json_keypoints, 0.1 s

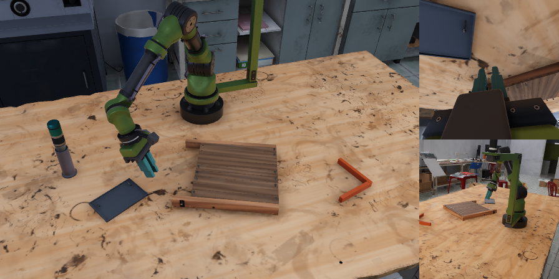R 337 -259 65, 20 29 -94, -79 62 3, 13. Camera 1163 -335 857, -74 23 -64, 30 95 0
{"arm": {"points": [313.5, -294.0, 177.2, 350.3, -269.0, 64.5, 324.2, -248.6, 65.4]}}

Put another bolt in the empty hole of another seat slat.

{"arm": {"points": [324.2, -331.4, 179.7, 354.5, -320.2, 62.9, 330.8, -297.0, 63.7]}}
